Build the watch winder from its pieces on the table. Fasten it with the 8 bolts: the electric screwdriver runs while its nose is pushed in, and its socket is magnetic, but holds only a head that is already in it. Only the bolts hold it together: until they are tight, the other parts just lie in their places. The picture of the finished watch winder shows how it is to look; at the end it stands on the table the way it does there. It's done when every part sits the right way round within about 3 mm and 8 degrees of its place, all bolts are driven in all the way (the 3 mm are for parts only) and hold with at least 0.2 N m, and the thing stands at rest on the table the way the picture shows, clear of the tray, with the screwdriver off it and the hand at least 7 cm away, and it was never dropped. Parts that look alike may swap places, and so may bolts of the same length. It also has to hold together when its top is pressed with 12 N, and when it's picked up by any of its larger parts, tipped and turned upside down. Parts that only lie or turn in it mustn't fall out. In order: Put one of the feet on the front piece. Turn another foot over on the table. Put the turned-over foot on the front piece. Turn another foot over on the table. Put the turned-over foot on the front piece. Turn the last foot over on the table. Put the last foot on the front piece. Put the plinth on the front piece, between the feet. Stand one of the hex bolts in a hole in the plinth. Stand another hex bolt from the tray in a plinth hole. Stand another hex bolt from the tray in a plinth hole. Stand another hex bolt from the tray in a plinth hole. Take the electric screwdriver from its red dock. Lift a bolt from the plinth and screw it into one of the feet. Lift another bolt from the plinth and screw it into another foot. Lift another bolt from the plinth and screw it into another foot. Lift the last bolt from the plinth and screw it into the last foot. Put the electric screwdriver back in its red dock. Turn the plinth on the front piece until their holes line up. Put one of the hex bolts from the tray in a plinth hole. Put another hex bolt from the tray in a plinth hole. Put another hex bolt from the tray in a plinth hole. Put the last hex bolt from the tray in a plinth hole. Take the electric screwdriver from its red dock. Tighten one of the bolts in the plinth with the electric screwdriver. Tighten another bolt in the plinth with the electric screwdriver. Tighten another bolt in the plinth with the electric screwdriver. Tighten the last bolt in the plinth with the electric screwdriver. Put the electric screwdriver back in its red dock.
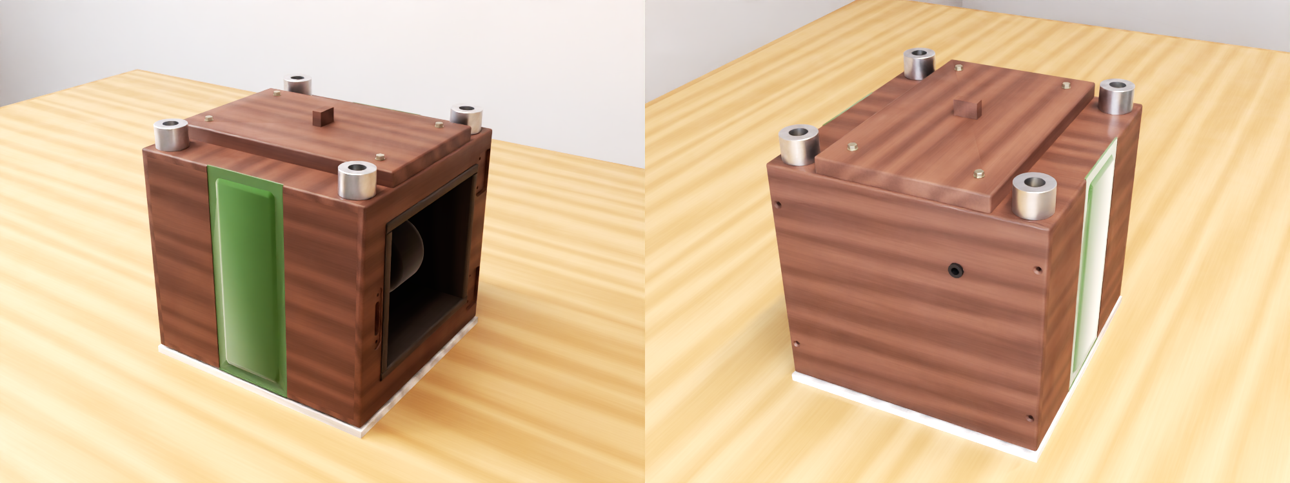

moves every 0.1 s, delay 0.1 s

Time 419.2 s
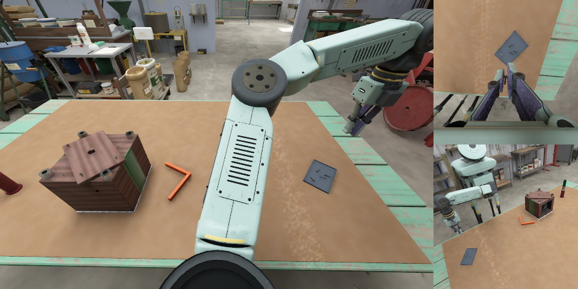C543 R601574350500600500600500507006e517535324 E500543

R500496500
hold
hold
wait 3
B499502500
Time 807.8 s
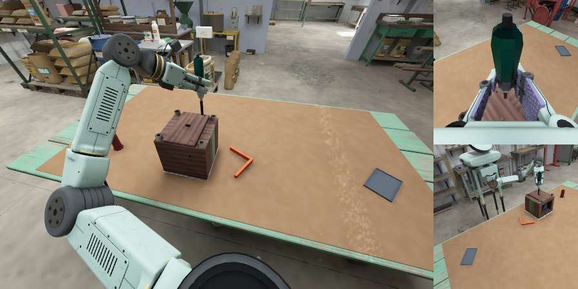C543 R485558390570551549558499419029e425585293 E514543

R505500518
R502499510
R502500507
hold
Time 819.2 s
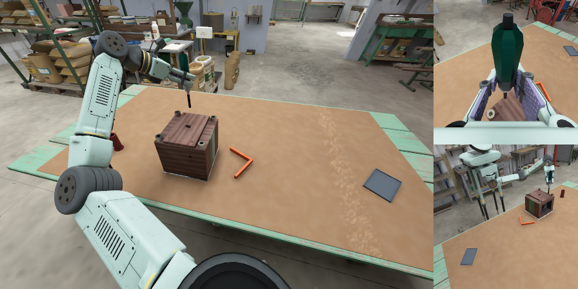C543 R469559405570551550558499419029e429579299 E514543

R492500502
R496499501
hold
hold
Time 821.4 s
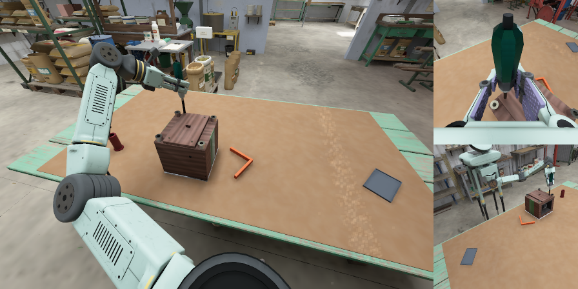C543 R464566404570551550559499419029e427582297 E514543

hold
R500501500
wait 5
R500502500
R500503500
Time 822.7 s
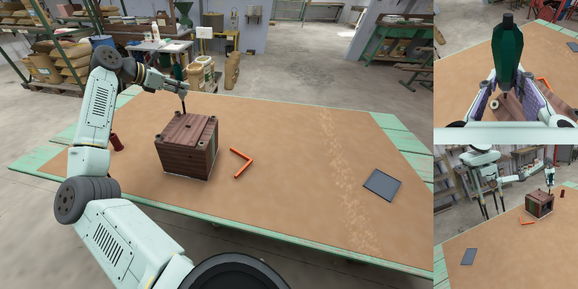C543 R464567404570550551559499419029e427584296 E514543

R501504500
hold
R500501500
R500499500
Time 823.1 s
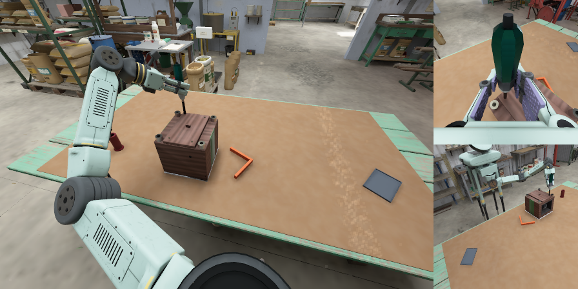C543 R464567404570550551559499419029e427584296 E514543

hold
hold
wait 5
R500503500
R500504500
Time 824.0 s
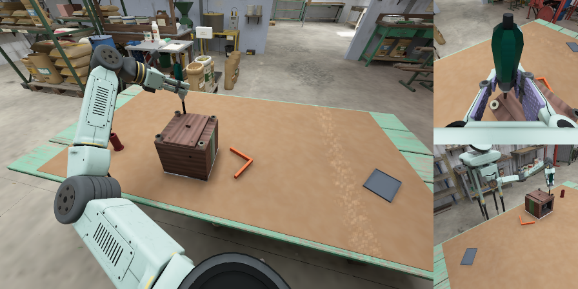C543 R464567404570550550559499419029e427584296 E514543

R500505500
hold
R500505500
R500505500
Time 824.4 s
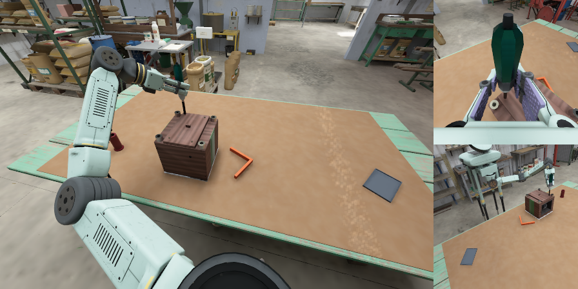C543 R464567404570550551559499419029e427584296 E514543

R500505500
R500506500
hold
hold
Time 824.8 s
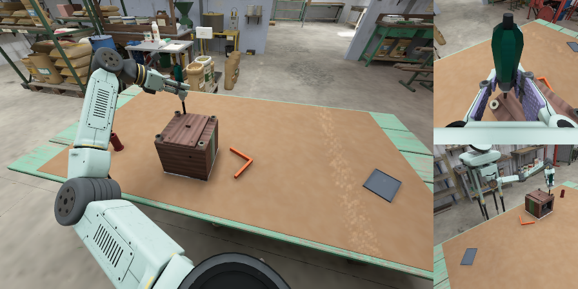C543 R464568404570550551559500419029e427585296 E514543

R500506500
hold
hold
R501506501
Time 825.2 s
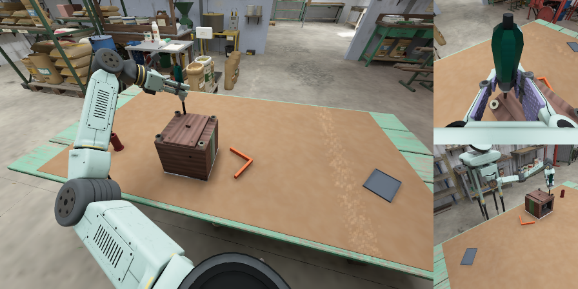C543 R464568404570550551559500419029e427585296 E514543

hold
R500507500
hold
hold
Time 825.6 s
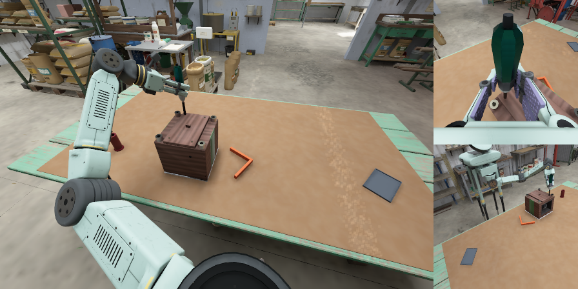C543 R464568404570550551559500419029e427585296 E514543

hold
hold
hold
hold
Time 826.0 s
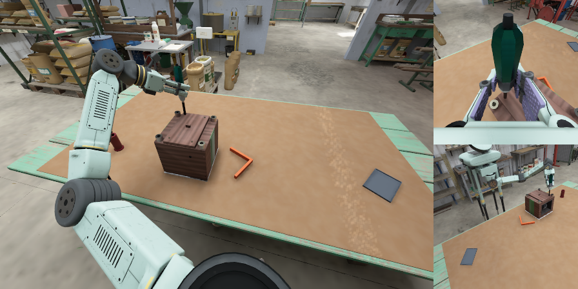C543 R464569404570550551559500419029e427585296 E514543

hold
hold
R501506500
hold
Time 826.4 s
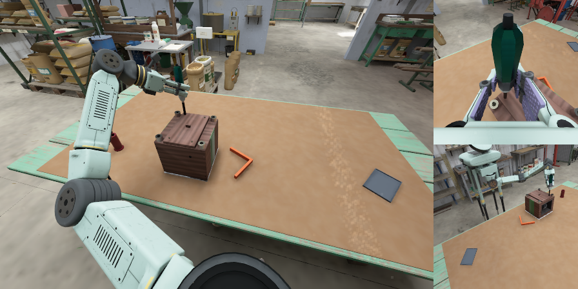C543 R464569404570550551559500419029e427585296 E514543

R500506500
hold
R500506501
hold
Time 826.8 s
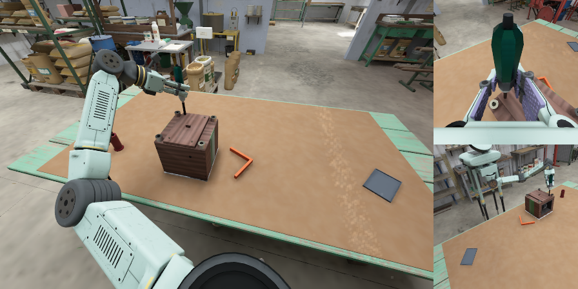C543 R464569404570550551559500419028e427586296 E514543

R501507500
hold
R500506500
hold
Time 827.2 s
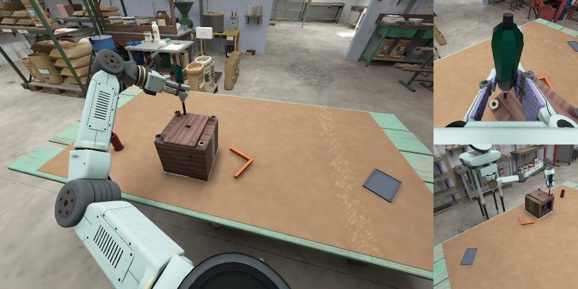C543 R464569404570550551559500419028e427586296 E514543

hold
hold
R500506500
hold
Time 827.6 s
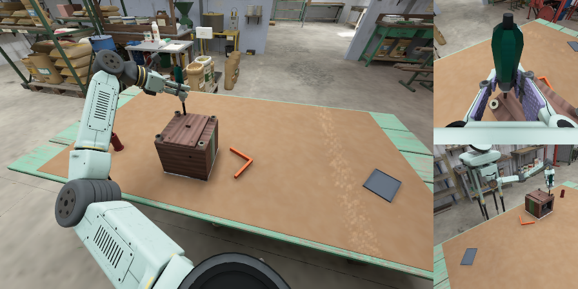C543 R464569404570550551559500419028e427586296 E514543

R500506500
hold
hold
R501507500
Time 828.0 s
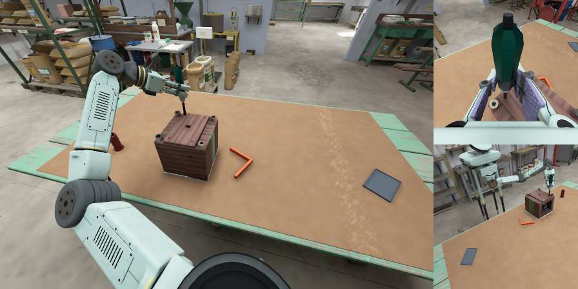C543 R464569404570550551559500420028e427586295 E514543

hold
hold
R500506501
hold
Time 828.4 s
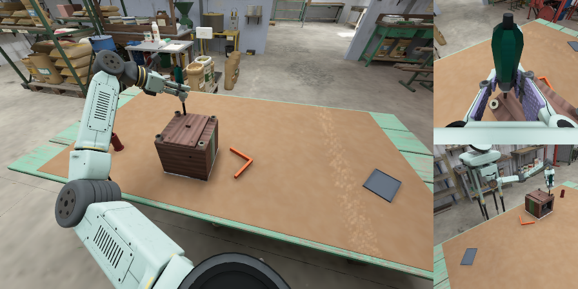C543 R464569404570550551559500419028e427586296 E514543

hold
hold
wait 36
R501504500
R501500500
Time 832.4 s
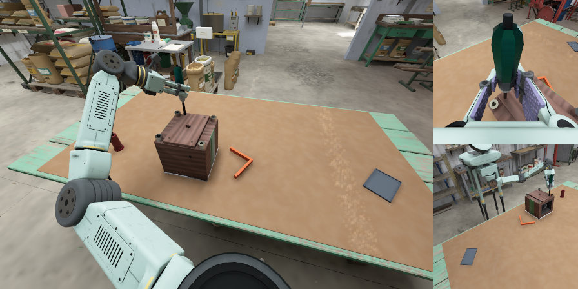C543 R464569404570550551559500419028e427586296 E514543

R501494500
R500488500
R500482499
R500475498
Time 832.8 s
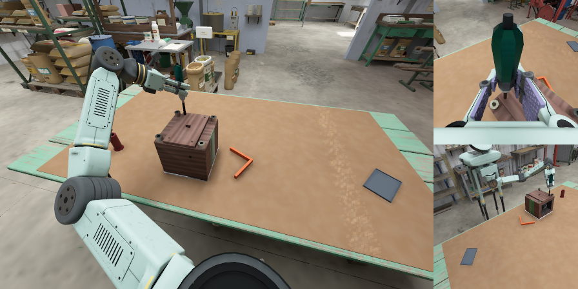C543 R464567404570551550559499419028e427583296 E514543

R497479499500499500500
R492484501500497500500
R478492501501493500500
R461502500501489500500
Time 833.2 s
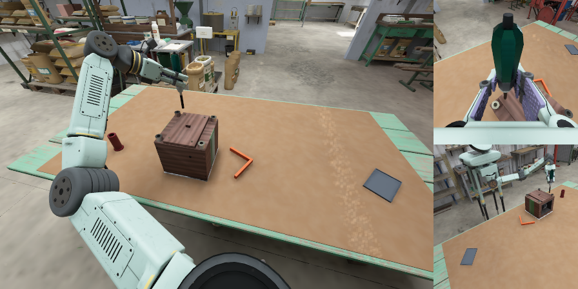C543 R463559404569551551560498420028e428577297 E514543

R450511499500486499500
R447517500500484499500
R448518499500484500500
R448517498500484501500
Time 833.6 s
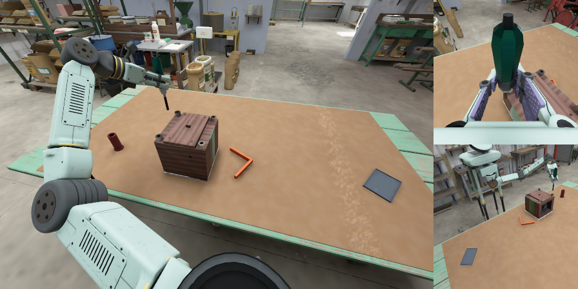C543 R444563404558551564575498433028e423580290 E514543

R446517499500484501500
R446517499500484500500
R446518499500484500500
R446517499500484500500
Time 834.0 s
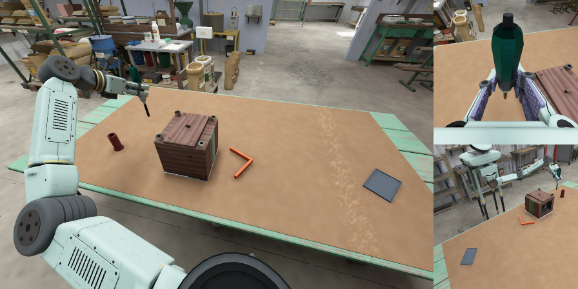C543 R421570404542551575588498452028e420583282 E514543

R446517499500484500500
R447517498501484500500
R447518498501483500500
R450519499500484500500
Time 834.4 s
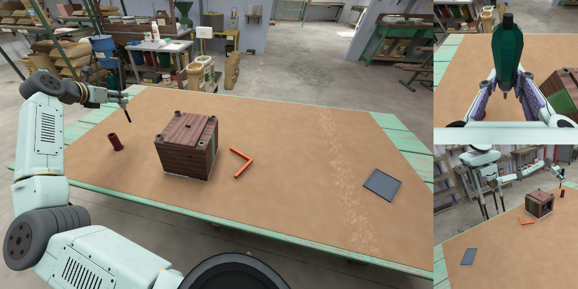C543 R398578403523551583597498474028e418585278 E514543

R453520500500485501500
R457520500500486501500
R468516499500490500500
R479513499500494500500
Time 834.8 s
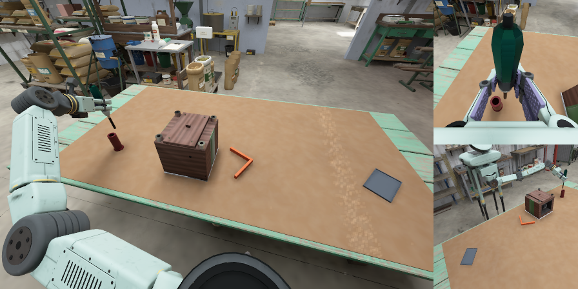C543 R377587403505551586600498496028e418587277 E514543

R491509501500497500500
R498507501
R500504500
R500501499
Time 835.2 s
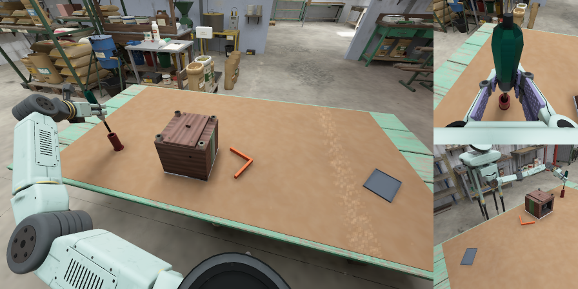C543 R372592403500551586600498501028e418588277 E514543

hold
hold
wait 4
R500502500
R499508499
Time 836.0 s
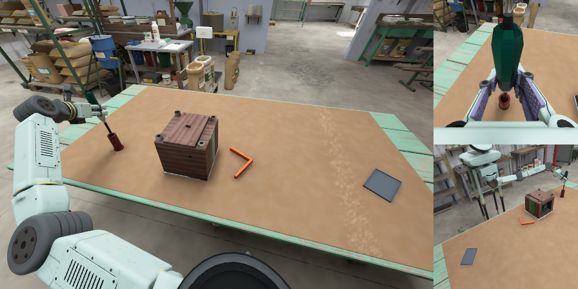C543 R372592403500551586600498501028e418588277 E514543

R499516499
R499525499
R500530500
R501531499
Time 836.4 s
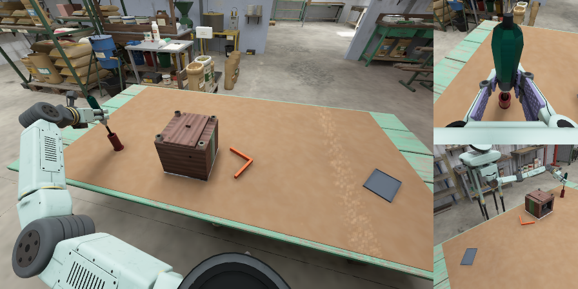C543 R371599403500551586600498502028e418592276 E514543

R501528499
R500523499
R500518499
R499512499
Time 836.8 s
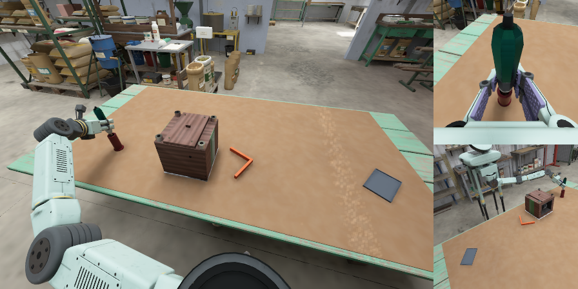C543 R371611403500551586600498501028e419599275 E514543

R500507499
hold
hold
R500500499499500500500
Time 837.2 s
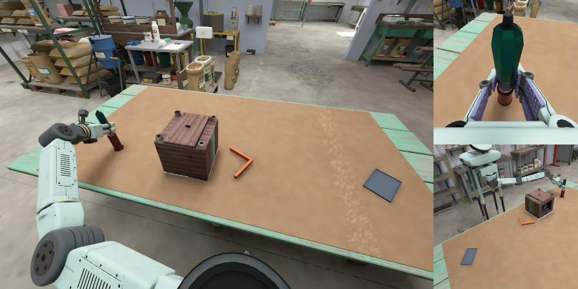C543 R371615403499550587600499502028e420602275 E514543

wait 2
R500501499
R500503499
R500504499
R500499500500500500500
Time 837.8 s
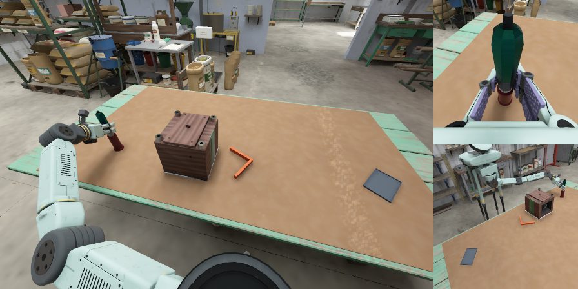C543 R371616403499550586600499502028e420602275 E514543

R500497499
hold
hold
hold
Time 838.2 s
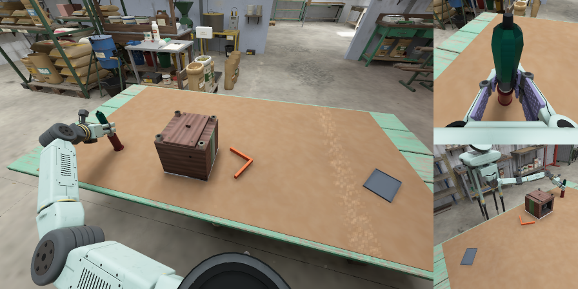C543 R371615403499550586600499502028e420601275 E514543

hold
hold
R500498499
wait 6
R500500500500500500515
R500500500500500500513
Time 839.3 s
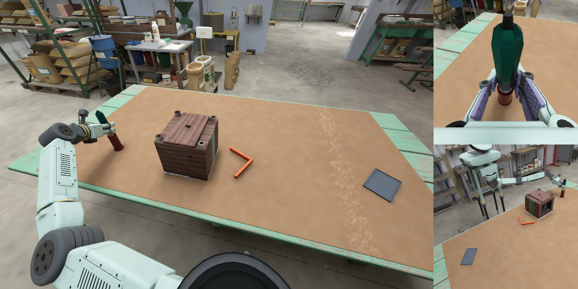C543 R371615403499550586600499502028e420601275 E514543

hold
hold
R500500498500500500508
R500500489
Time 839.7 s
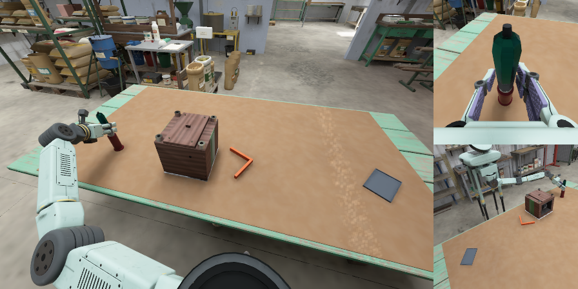C543 R371615403499550586600499502042e420601275 E514543

R500500478
R500496468
R500491464
R500487471
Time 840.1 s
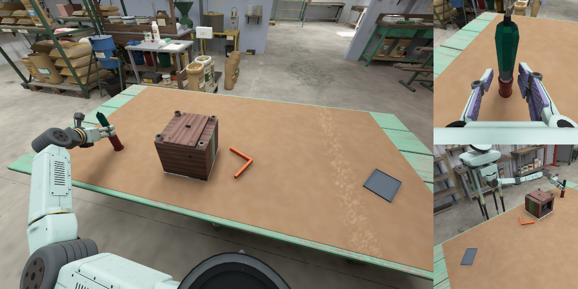C543 R371614394499550586600499502050e418604266 E514543

R501487483
R501491492
R500494496
R500497498
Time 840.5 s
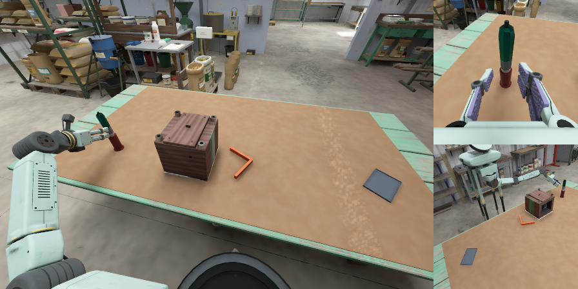C543 R371609386499550587600499502050e416605258 E514543

hold
hold
hold
hold
